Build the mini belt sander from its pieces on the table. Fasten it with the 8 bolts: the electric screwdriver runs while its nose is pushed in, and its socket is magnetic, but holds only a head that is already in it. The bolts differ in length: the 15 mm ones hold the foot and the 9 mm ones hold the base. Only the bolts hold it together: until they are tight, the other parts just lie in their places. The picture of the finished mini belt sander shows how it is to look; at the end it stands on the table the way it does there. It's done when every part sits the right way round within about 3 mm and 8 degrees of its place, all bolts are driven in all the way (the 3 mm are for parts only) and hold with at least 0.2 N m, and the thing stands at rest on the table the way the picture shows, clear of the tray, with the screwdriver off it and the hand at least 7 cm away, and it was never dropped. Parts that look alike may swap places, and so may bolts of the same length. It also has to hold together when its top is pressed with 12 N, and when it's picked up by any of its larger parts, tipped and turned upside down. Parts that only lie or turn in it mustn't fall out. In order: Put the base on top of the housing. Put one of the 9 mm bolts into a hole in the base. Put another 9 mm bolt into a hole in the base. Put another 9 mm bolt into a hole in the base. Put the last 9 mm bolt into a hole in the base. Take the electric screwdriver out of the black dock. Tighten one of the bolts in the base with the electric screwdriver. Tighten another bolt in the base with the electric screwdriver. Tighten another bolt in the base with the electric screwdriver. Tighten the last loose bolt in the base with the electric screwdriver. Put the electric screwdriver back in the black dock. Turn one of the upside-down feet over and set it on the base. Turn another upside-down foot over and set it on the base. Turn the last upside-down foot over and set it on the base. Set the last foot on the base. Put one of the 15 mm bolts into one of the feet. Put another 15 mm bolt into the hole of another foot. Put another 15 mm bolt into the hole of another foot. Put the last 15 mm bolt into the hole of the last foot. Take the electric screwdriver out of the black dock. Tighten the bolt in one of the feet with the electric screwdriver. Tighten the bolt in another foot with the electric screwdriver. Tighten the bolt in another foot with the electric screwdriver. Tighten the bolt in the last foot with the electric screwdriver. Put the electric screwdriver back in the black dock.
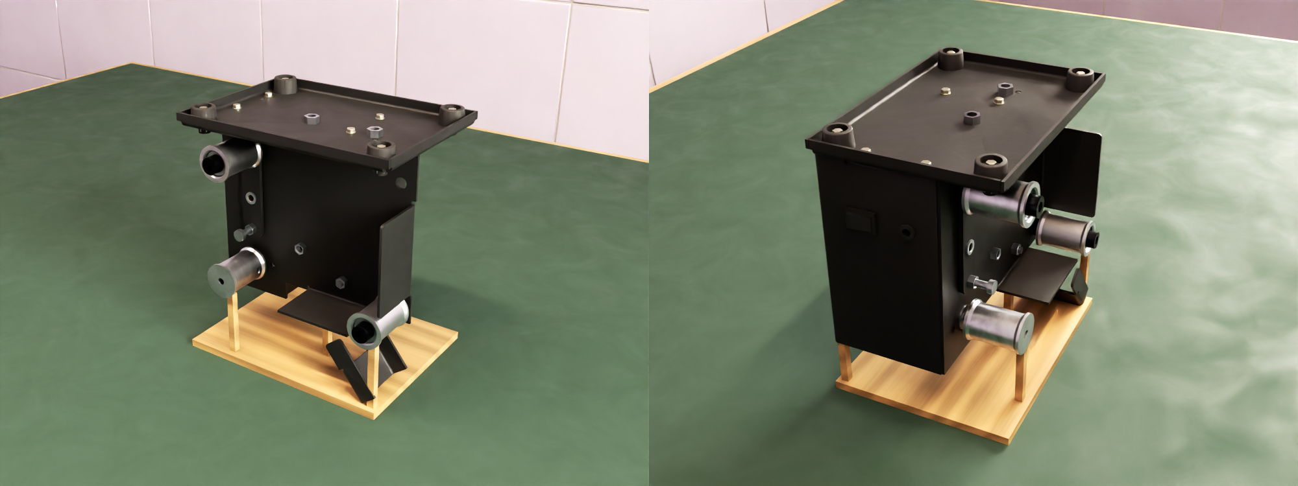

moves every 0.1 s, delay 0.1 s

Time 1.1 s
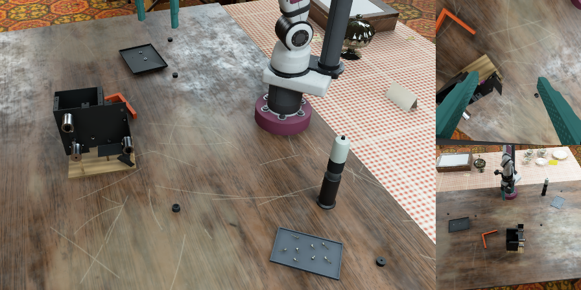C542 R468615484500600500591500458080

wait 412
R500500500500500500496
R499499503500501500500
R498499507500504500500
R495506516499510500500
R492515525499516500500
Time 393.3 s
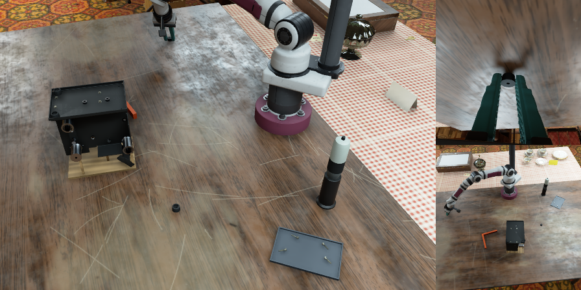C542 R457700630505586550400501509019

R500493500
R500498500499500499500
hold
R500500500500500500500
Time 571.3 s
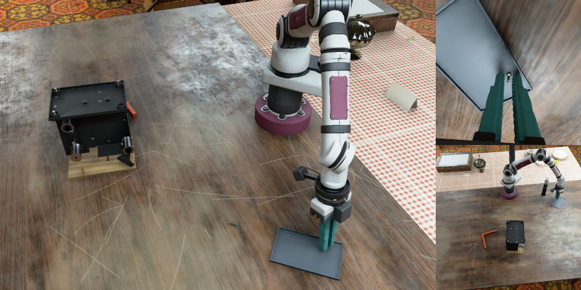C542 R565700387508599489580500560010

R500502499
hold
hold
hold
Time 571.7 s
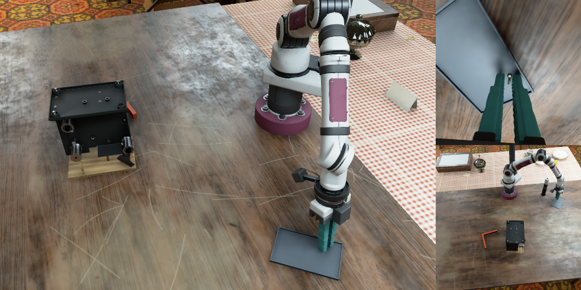C542 R565701387508599489580500560010

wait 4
R500500501500500500497
hold
R499499499
R498499497500500500497
R497499496
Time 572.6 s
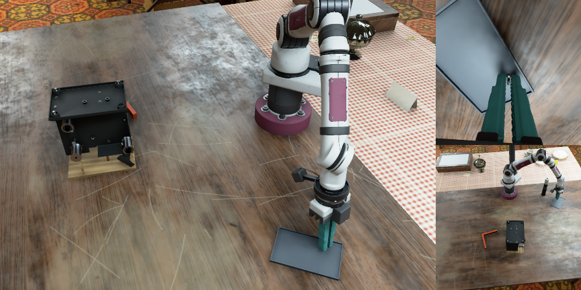C542 R564701387508599489580500560006

R498499496
R499500497
hold
R500501500500500500506
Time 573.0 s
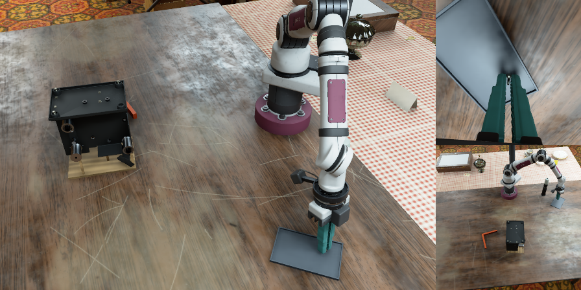C542 R563701385508599489580500560006

hold
hold
hold
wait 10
R500497500
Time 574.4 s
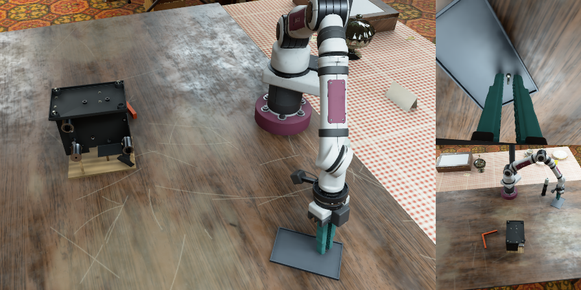C542 R564701385508599489580500560012

R500492501
R499487503
R497483505
R496488506
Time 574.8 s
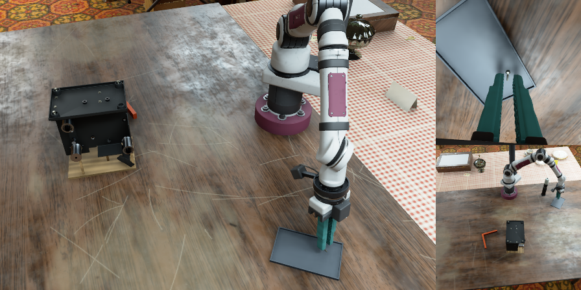C542 R563697386508599489580500560012

R496499505
R498508503
R499512501
R500510500
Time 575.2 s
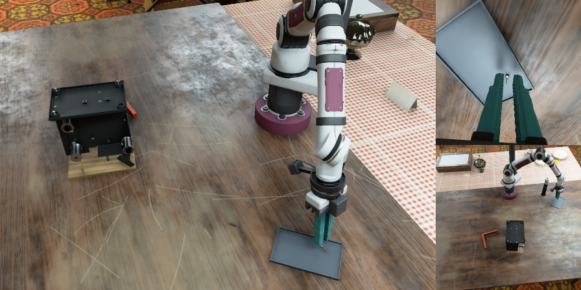C542 R562697388508599489580500560012

hold
hold
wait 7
R499501500
R499503501500498500500
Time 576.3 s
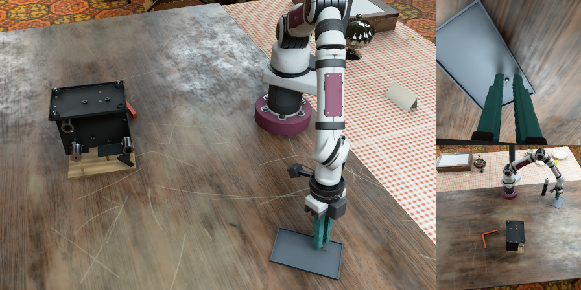C542 R562699388508599489580500560012

R499504501
R499504500
R500504500
R500504500
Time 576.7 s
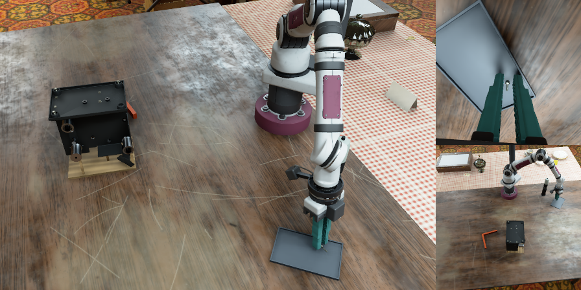C542 R562700388508599489579500561012

R500503500
R500502500
R500501500500500500488
hold
hold
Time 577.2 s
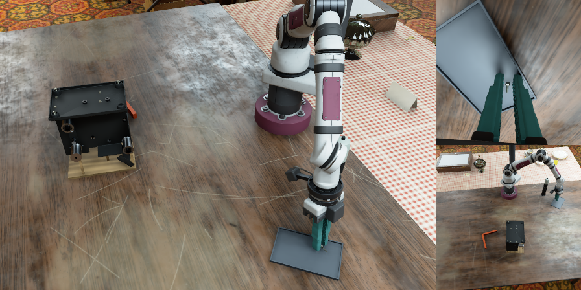C542 R562701388508599489579500561012

hold
hold
R501500501
R500498501
R500494499
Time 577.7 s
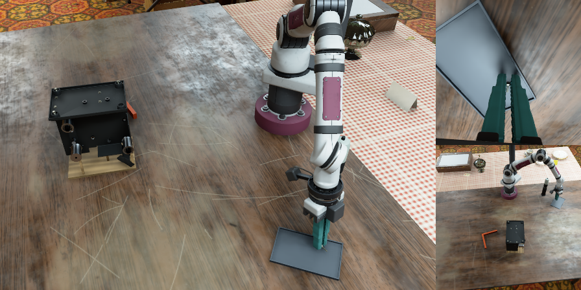C542 R562701388508599489579500561006

R499491498
R500493499
R500497500
hold
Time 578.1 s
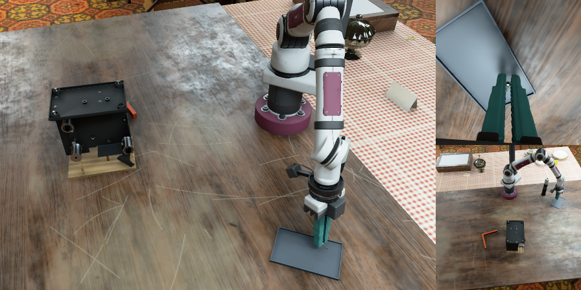C542 R561698388508599489579500561006

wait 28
R500499500
R498494501500500501500
R495487502499499502500
R485483507499499504500
R473481513498500507500
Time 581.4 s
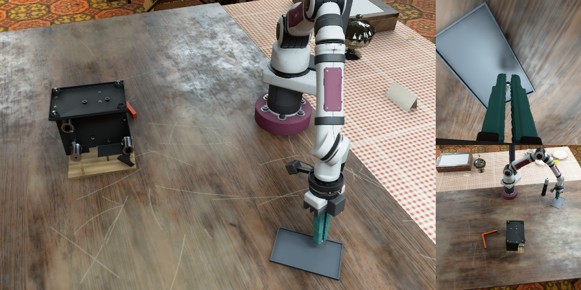C542 R560695388507599488579502562006

R463479519498500511500
R458479523499500513500
R456480526500500515500
R455480527500500517500
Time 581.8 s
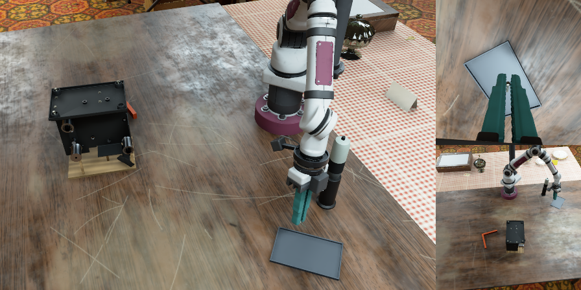C542 R546687396494599485577514562006

R455480526502500518500
R457479525504500519500
R457479526506501519500
R455479527507501519500
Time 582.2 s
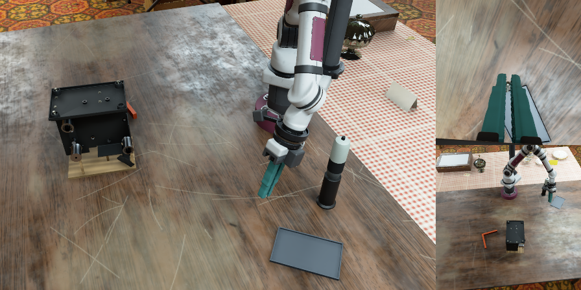C542 R528678407471595486571531563006

R454479526509501520500
R454479525511502520500
R455479525514503519500
R455479525515503518500
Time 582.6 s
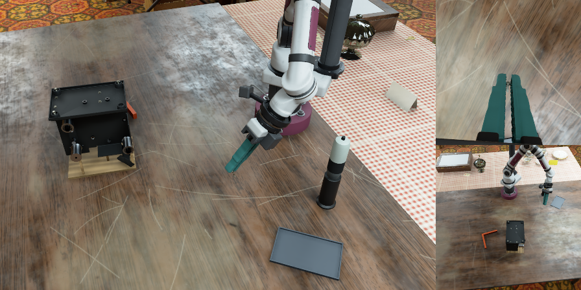C542 R509669418447585498562541567006

R454479525517503516500
R453479525518504515500
R454480524519505514500
R455480524520505512500
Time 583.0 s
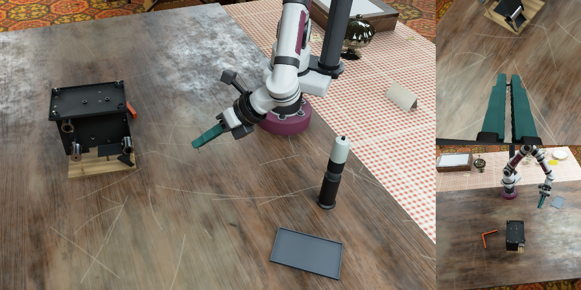C542 R489660429431570519557537573006

R455479524520506510500
R455477525520506509500
R456477526520506507500
R458479527519506506500
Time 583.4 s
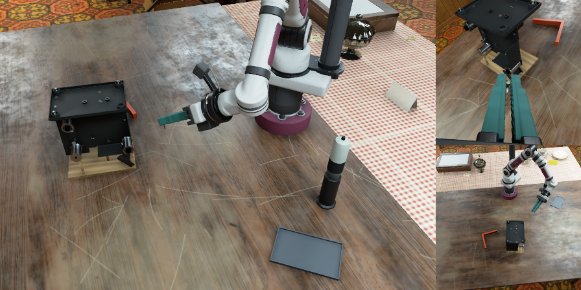C542 R470651440425551542559523577006

R460482525517506505500
R461485521515505503500
R466491517512504502500
R474497514509503502500
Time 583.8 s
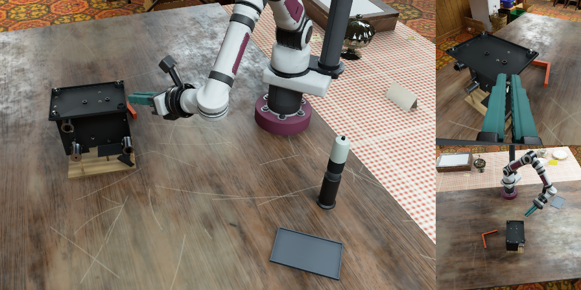C542 R453644450428535560566507575006

R484504508505502501500
R493510503503501500500
R498509500
hold
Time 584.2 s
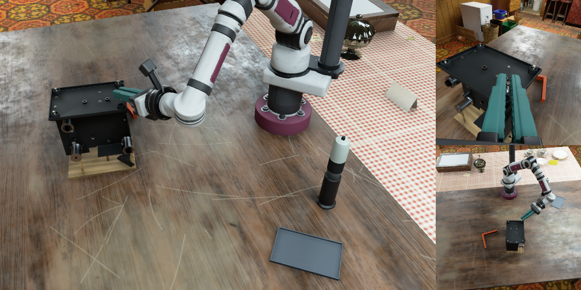C542 R445645454430529565568501573006

hold
hold
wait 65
R500502499
R500503499
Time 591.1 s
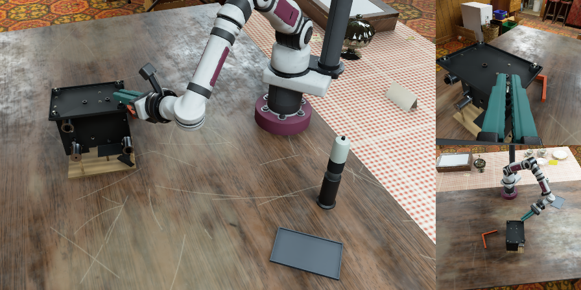C542 R445646454430529565568501573006

R500504499
R500504499
R501503500
R501502500
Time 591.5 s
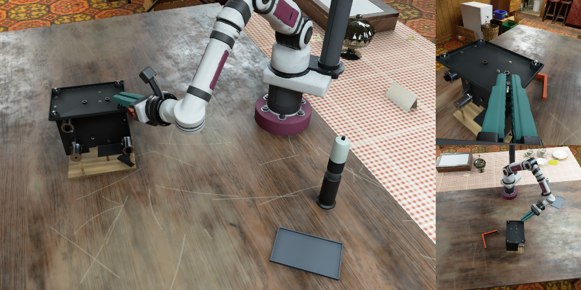C542 R445647454430528565568501573006

R500501499
R500501499
R500502499
R500503500
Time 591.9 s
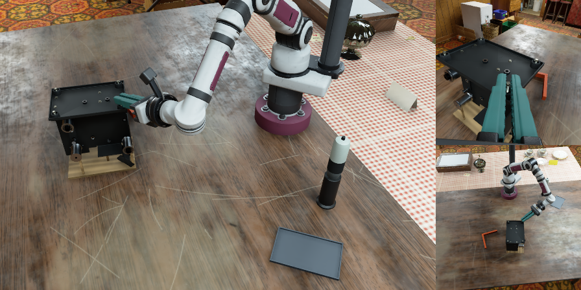C542 R445648454430529565568501573006

R499502500
hold
hold
hold
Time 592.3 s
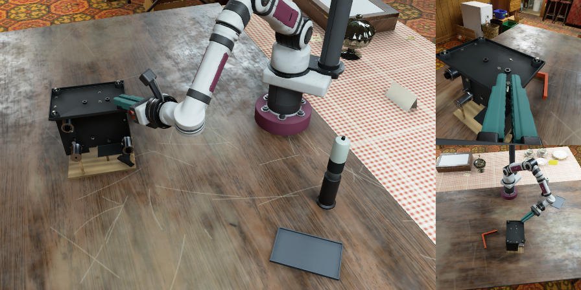C542 R445649453430529565568501573006

hold
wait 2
R501501500
hold
R500502500
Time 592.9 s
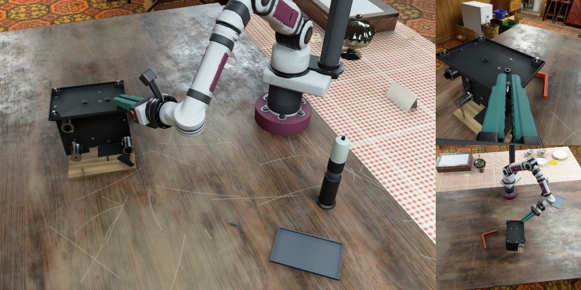C542 R445649454430529565568501573006

R500503500
R500503500
R500503500
hold
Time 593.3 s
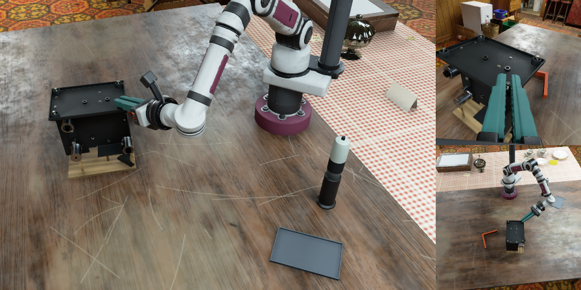C542 R445650453430528565568501573006

hold
hold
hold
hold
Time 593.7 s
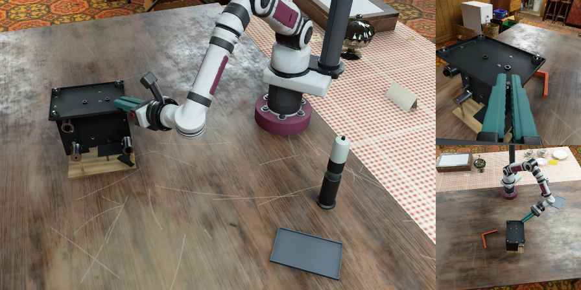C542 R445650454430528565568501573006

hold
hold
hold
hold
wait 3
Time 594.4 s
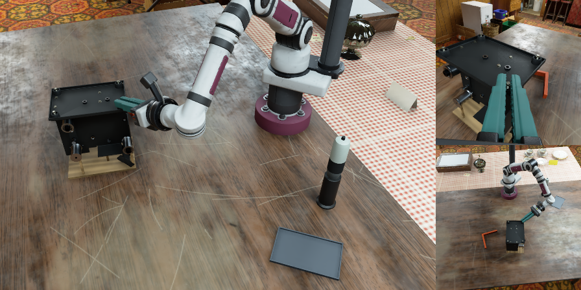C542 R445650454430528565568501573006

hold
hold
hold
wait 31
R500500501
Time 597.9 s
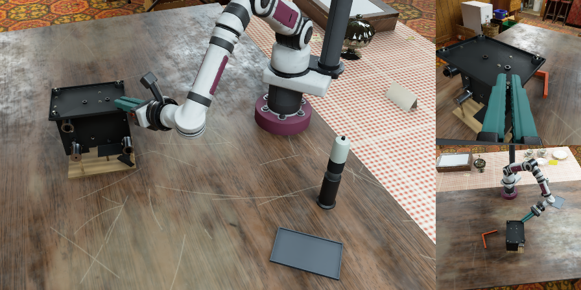C542 R445650454430528565568501573006

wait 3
R500500500500500500514
R500500500500500500506
hold
hold
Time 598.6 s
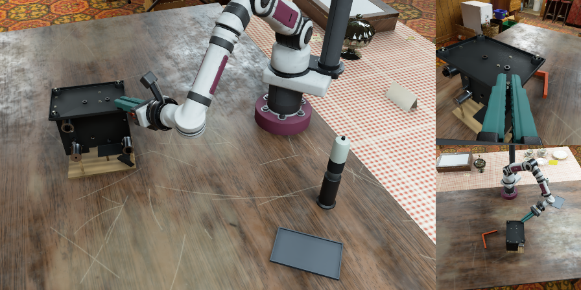C542 R445650454430529565568501573006

hold
hold
R500498500
R500492500499500501500
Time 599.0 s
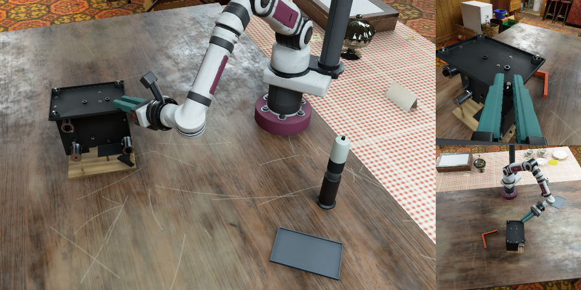C542 R445650454430529565568501573012

R503487500496500501540
R514489497489499502540
R526494494481498503540
R534498491474499504540
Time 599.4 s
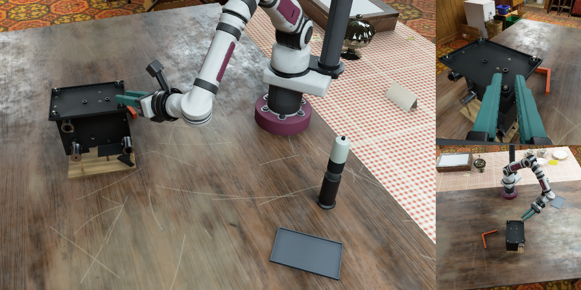C542 R449646453428534560567511574025

R537501489469501503532
R538503489467502501500
R538504489466503499500
R535505489466505496500
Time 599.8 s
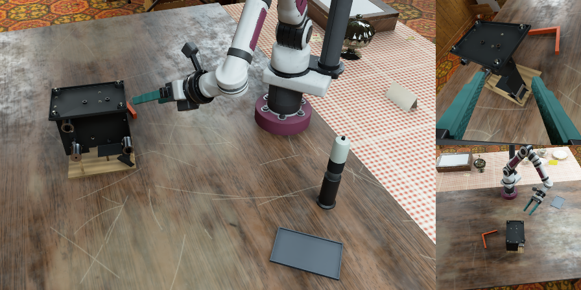C542 R465646448426553540565545561064

R533505490467507493500
R532505490468508491500
R531505490468509489500
R531505490469511487500
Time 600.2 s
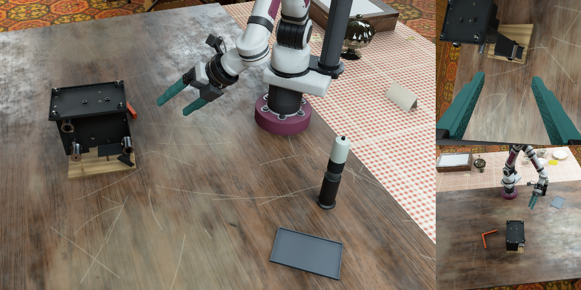C542 R479648443434573516574561527064

R532506490471512484500
R532507490474513482500
R531506490476514480500
R531505490478515477500
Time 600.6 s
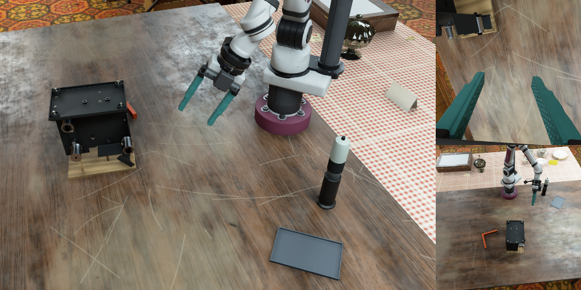C542 R492651439452587493588547490064

R530504489480515475500
R530503488483516474500
R530503487486516473500
R530503487490516471500
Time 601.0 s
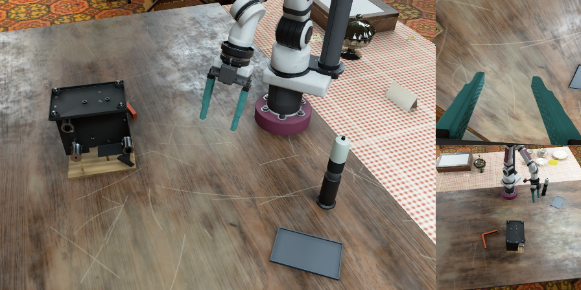C542 R505652435481595476591508460064

R531503487493516470500
R531503487496516470500
R531504487500516469500
R532505487504516469500
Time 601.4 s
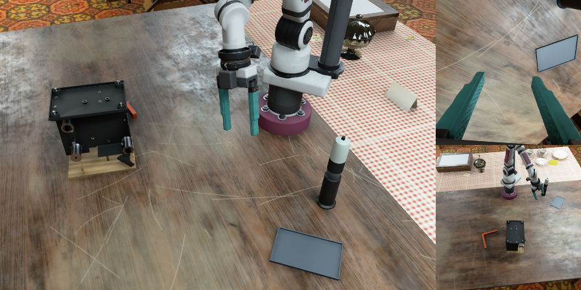C542 R518654429514594468574468440064

R531504488506515469500
R532504489509513470500
R533505490513512471500
R535505491516511472500
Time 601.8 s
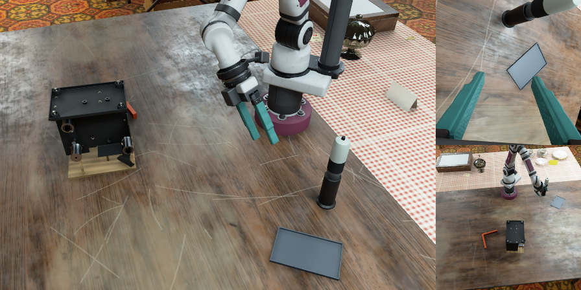C542 R532656424547584472541451423064

R536505491518511472500
R538506492521509474500
R539507495523507476500
R539509497524506478500
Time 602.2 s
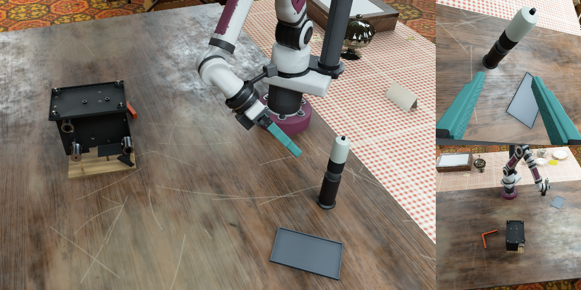C542 R547658421573567485512467406064

R538511499524505481500
R535513500520503485500
R529513501514502490500
R521510501507501495500
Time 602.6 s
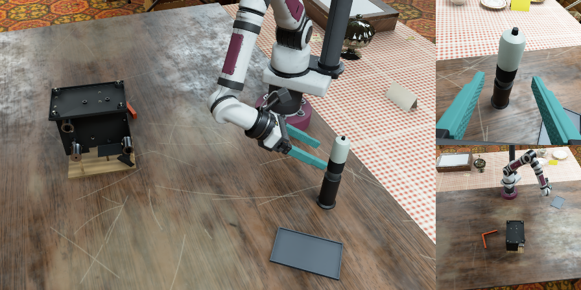C542 R563663420587550499501496400064

R514507500
R507503500
R502501500
hold
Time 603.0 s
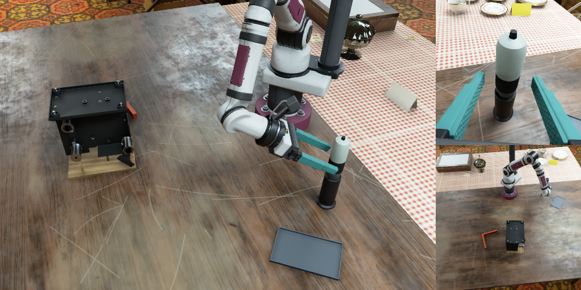C542 R568666420588547501501500400064

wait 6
R501501500
R506503500
R511506500
R513507501
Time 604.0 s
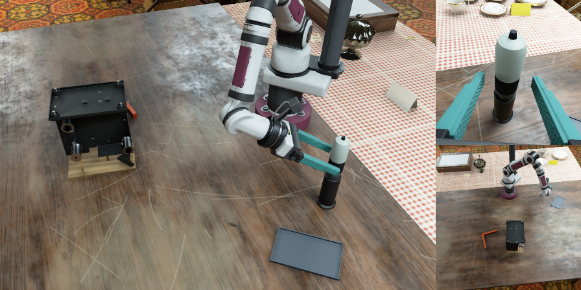C542 R570667420588547501501500400064

R513507501
R513507501
R512507501
R509506500
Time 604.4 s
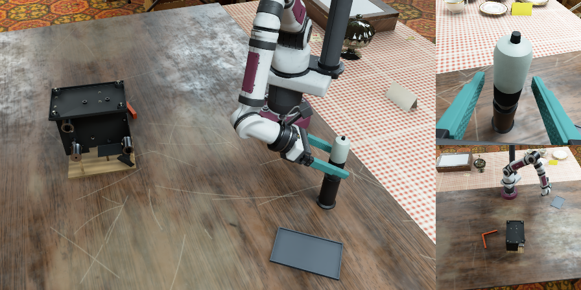C542 R575670421588547501501500400064

R506504500
R503502500
hold
hold
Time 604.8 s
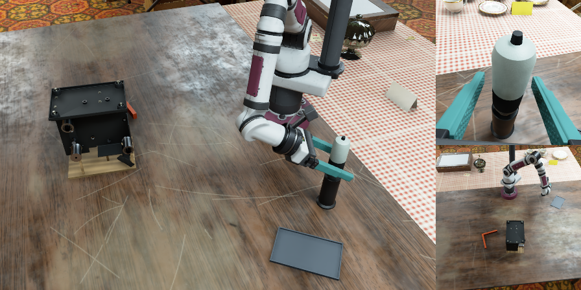C542 R578671421588547501501500400064

R500500500501500499460
R500500500501500499460
R500500500500500500460
R500500500499500500460
R500500500500500500463
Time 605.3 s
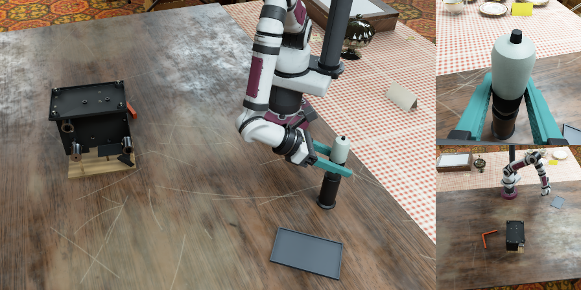C542 R578671421588547501501501400037

hold
hold
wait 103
R500496500
R500489500
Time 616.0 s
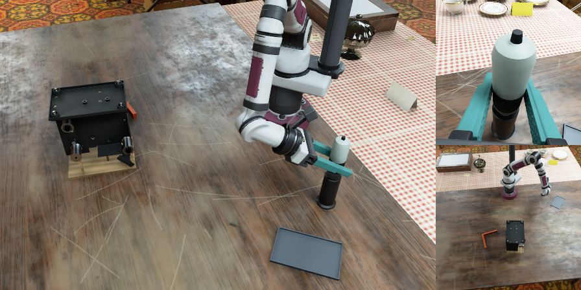C542 R578671421588547501501501400037

R500478500
R501464500
R500454500500501500500
R499448500500503499500
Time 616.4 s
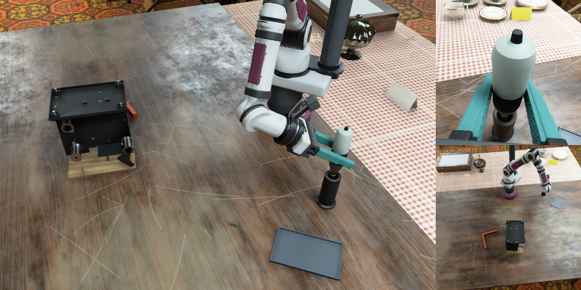C542 R578662421588547501500501400037

R496446499500506499500
R492446498500509499500
R483452497500511499500
R470462497500513499500
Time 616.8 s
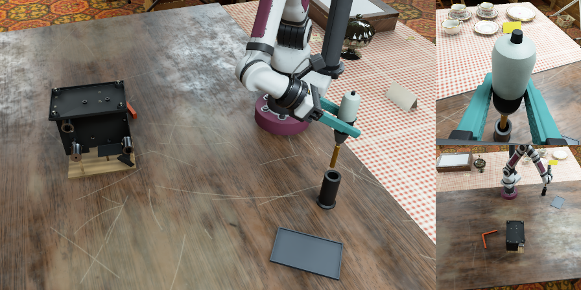C542 R576640420587548493491501400037

R459471497500515499500
R453480499500515499500
R450487500500516499500
R449492500500517500500
